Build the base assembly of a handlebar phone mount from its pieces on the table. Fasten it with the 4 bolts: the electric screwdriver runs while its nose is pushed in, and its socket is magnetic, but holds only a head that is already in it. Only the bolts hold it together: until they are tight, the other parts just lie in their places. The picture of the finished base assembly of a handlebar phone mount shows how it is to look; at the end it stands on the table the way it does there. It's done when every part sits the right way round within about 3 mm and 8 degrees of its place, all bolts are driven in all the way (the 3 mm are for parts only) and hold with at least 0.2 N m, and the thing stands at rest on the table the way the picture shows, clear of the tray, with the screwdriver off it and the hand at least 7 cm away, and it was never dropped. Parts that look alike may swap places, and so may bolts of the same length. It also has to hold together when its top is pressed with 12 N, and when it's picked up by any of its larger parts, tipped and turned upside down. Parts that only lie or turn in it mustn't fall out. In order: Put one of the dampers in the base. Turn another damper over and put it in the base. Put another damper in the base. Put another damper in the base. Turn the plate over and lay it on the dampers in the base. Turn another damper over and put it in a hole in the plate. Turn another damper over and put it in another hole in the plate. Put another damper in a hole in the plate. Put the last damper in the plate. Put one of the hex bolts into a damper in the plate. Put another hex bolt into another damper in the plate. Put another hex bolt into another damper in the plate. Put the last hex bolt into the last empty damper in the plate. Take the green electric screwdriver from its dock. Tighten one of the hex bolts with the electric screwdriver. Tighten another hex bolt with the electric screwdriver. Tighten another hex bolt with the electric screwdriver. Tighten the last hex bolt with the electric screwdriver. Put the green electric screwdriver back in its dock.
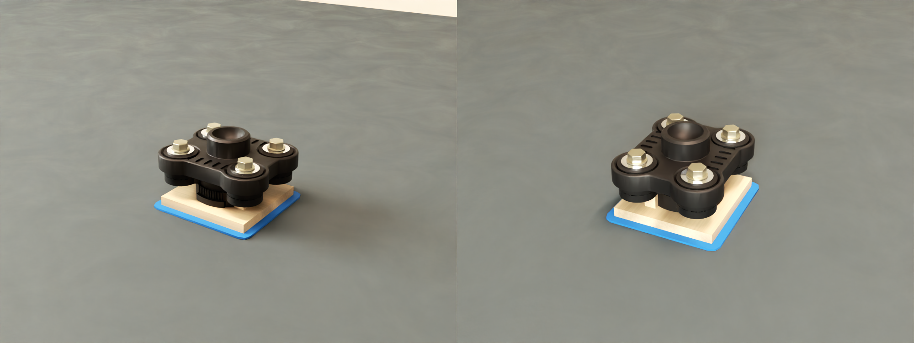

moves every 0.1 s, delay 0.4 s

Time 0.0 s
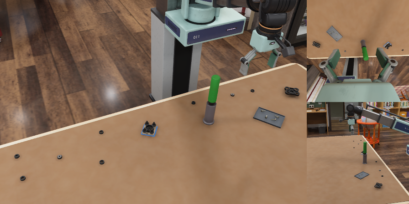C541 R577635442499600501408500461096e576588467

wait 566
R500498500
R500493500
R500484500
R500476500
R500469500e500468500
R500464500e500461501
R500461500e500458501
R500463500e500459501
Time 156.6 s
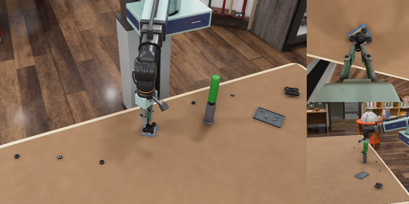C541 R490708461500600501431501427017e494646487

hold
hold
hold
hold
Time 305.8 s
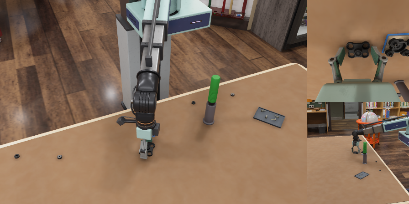C541 R491717435501600499523500597072e493655457

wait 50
R501500501
hold
R501500501
R501500501
hold
R501500500500501500483
hold
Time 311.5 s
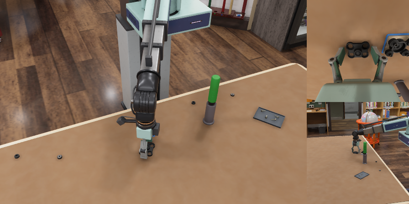C541 R491717435501600499523500597072e493655457

R500500500500500500500
hold
hold
R500501500
hold
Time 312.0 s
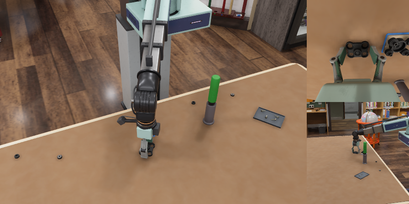C541 R491717435501600499524500597061e493655458

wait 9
R500499500
R500494500
R500486500
R500473501
R500466506
R501467520
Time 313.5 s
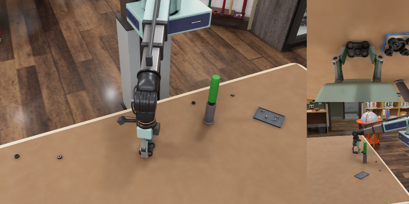C541 R491717435501600499523500597061e493655458

R502476536
R503487549
R504496553
R504504548
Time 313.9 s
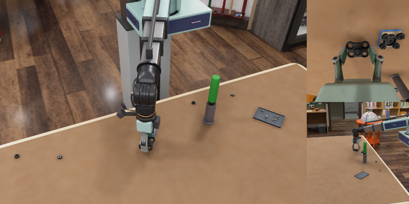C541 R491707436501600499523500597061e493648459

R503510537
R502513522
R501513509
R501509502
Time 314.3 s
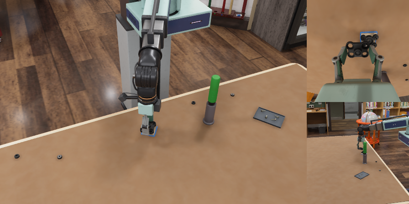C541 R492703453501600499523501597061e494642473

R501504499
hold
hold
hold
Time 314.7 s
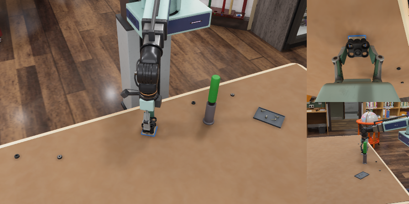C541 R493707460501600499523500597061e495645483

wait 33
R499503500
R499506500
R500508500
R500508500
R500507500
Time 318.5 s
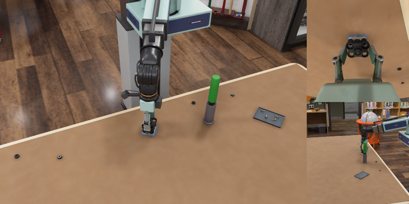C541 R493708460501600499523500597061e495646483

R500506499
R499504499
hold
R499501499
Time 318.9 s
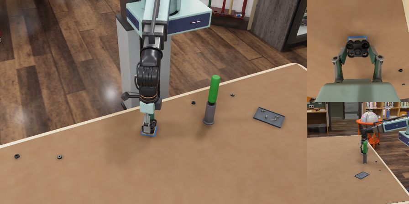C541 R493710460501600499523500597061e495648482

R500501499
hold
R501501501
hold
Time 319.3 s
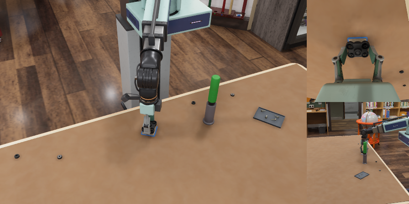C541 R493711460501600499523500597061e495649482

R500501502
R499500501
R499500500
hold
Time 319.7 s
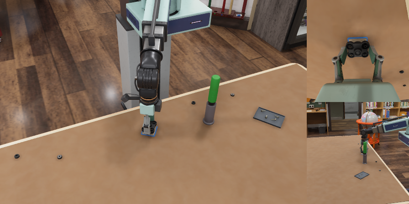C541 R493711460501600499523500597061e495649482

R500500499500500500500
R500500500
hold
hold
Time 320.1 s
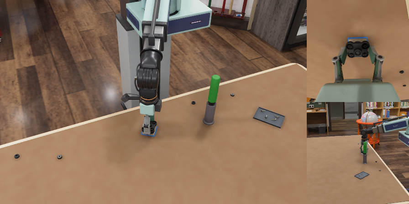C541 R493711460501600499523500597061e495649482

hold
hold
hold
hold
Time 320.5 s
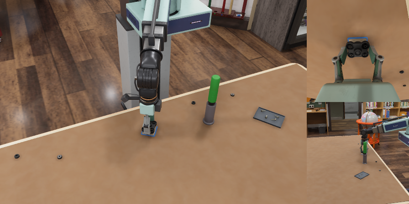C541 R493711460501600499523501597061e495649482

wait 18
R500500500500500500514
R500500500500500500511
hold
hold
hold
hold
hold
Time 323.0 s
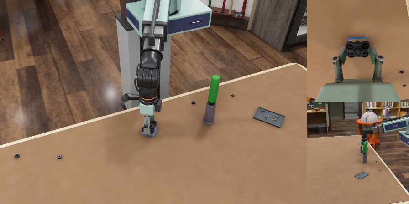C541 R493711460501600499523501597068e495649482

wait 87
R500498500
R500493500
R501484500
R503472502500499498500
R507468506499498495460
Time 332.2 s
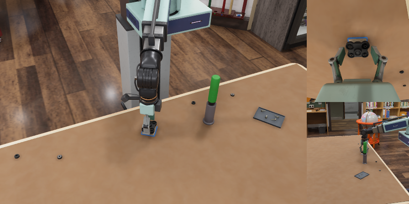C541 R493711460501600499523501597072e495649482

R514476513498495490460
R521489519497493485460
R525499522497492482460
R526503522497491480482
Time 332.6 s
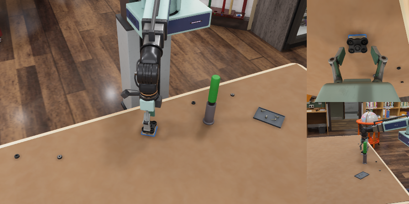C541 R494705460502600499523500597072e495645483

R526504521498491480500
R526504521498491480500
R527505522499491480500
R527505523499491479500
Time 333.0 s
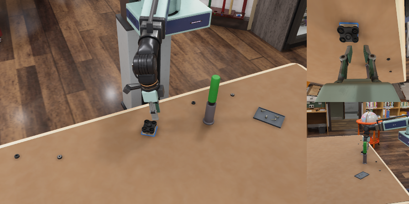C541 R500701466520598497515500599032e493641490

R527505524500491479500
R527504525501491480500
R527504526501491480500
R527505526502491480500
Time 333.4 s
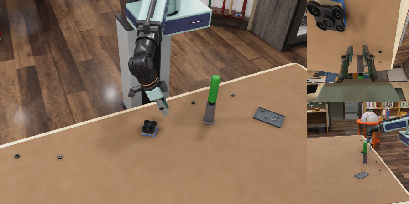C541 R509703474544590498504500600028e490645496

R527506526502491480500
R527507526503491480500
R528508526504491480500
R528508525504491480500
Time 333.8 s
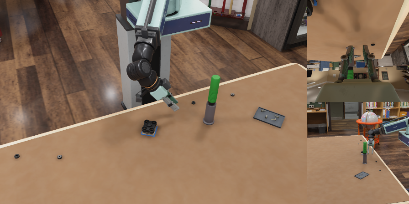C541 R519705483564577505493500600028e488652501

R527507524505491480500
R524507521505492482500
R519506517504493485500
R514504512503495490500
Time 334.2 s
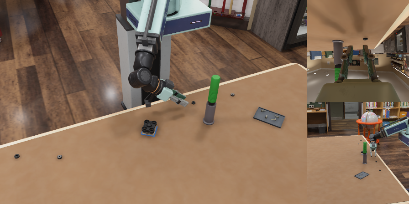C541 R528708492580558515482499598028e489662503

hold
R503501503501499498500
hold
hold
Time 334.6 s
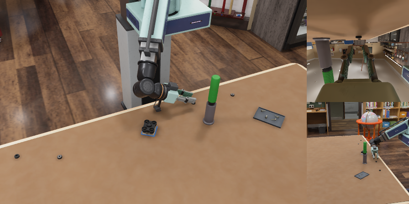C541 R536710499588540525473499596028e491673504

hold
hold
hold
hold
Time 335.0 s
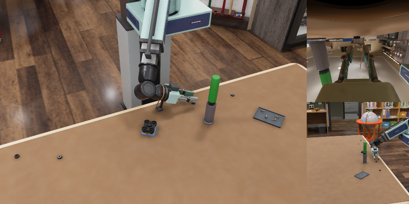C541 R537711500589537527472499596028e492676504

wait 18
R500502500
R501505500
R500509500
R500512500
R500513500
R500511499
R500507499
hold
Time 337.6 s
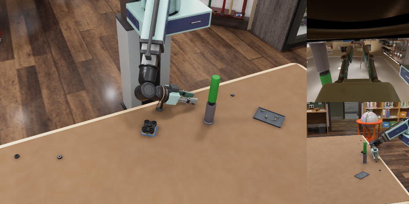C541 R537713500589537527472499596028e492677503

hold
R500501500500500500483
hold
hold
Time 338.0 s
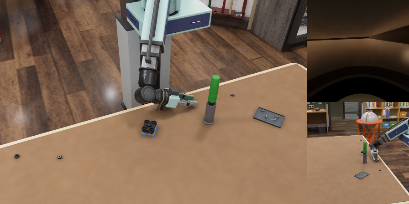C541 R537716500589536527472499596028e492681503

hold
hold
hold
hold
hold
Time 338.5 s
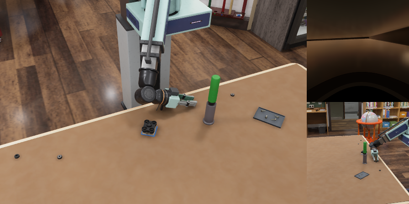C541 R537717499589536527472499596017e492681503

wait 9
R500497500
R500492500
R499485498500500501500
R496479493499500505500
R492479487497500510500
R488485479495501515500
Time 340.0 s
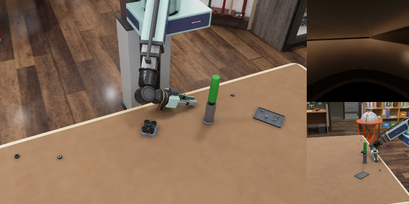C541 R537716499589536527472499596017e492681503

R486493473494501518500
R485498469494501520500
R485499468494501521500
R485499468493501522500
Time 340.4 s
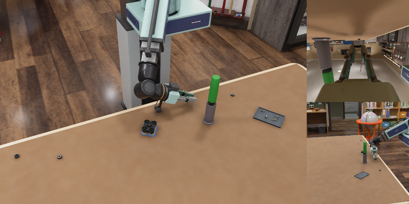C541 R535709497586544526472499596017e492673502

R485499469493502522500
R485499469493502522500
R484500469494502522500
R484500469494501522500
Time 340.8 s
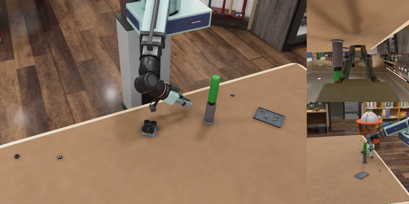C541 R530708486573565522473499596017e494662496

R484501469494501521500
R484502469494501521500
R484502469494501522500
R484502468494501522500
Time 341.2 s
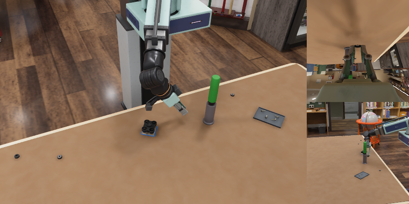C541 R525707475553584514475499597017e498653490

R485501469493501522500
R484501470494501522500
R484501470494501522500
R484501469494501522500
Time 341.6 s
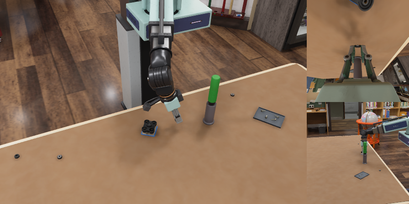C541 R519708464529595508476499597016e504648483

R484502468494501522500
R484502468494501522500
R484504469495501522500
R485507472495501520500
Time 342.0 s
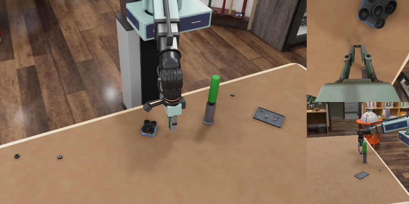C541 R514708453503600501477500597016e511646477

R487511477496501517500
R492515486
R496516494
R498514498
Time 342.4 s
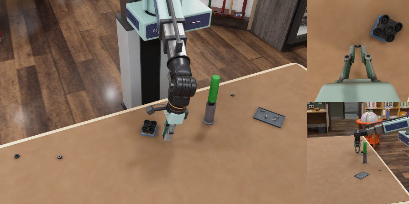C541 R509709442477597494478500598016e519648469

R500509500
R500504500500500500500
R500502500500500500515
R500502500500500500509
